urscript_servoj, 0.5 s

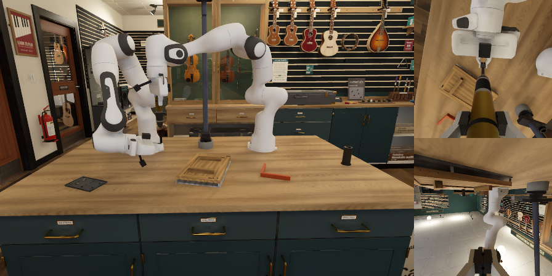R joints -40 25 32 142 53 79 21, 404 -228 139, -34 93 -17, -94 -34 0, 1. L joints 36 23 28 88 -11 71 0, 400 -217 343, 0 -1 -100, -92 -40 0, 31. Camera 1476 -18 463, -97 2 -26, 2 100 -1
servoj([-0.7068, 0.4382, 0.5499, 2.4710, 0.9232, 1.3820, 0.3683]) # right
rq_move(252) # right
servoj([0.6329, 0.4097, 0.4910, 1.5358, -0.1975, 1.2405, -0.0022]) # left
rq_move(156) # left

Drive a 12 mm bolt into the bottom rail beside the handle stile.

servoj([-0.7098, 0.4355, 0.5469, 2.4681, 0.9180, 1.3858, 0.3673]) # right
rq_move(204) # right
servoj([0.6294, 0.3982, 0.4920, 1.5453, -0.1947, 1.2409, -0.0038]) # left
rq_move(255) # left
